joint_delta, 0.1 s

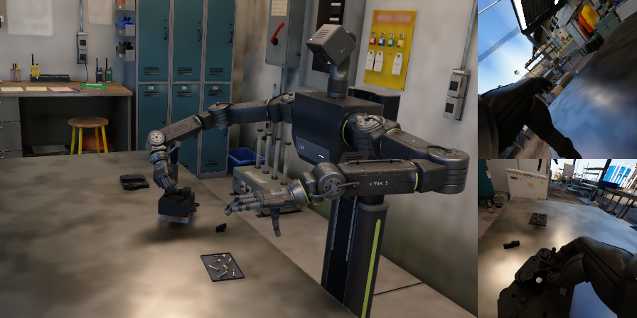R joints 69 54 -86 66 131 -72 -53, 508 -280 105, -42 25 -87, 50 86 0, 11, tips 13 26 105, 20 51 105, 5 50 105, -8 36 47, -18 35 42. L joints 62 87 -67 107 92 -24 -5, 543 371 258, 39 -16 -91, -84 34 -43, 81, tips 12 28 93, 18 -106 93, 3 -106 95, -10 -106 92, -25 -102 73. Torso joints 709. Base. Camera 1024 1227 699, -44 -85 -28, -90 44 6

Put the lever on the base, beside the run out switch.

R494495500493500502495489t501515495i499494498m500492496r500500500l501499501 L500500500500501500499500t500500500i500500501m500499499r500500500l500499500 B500500500
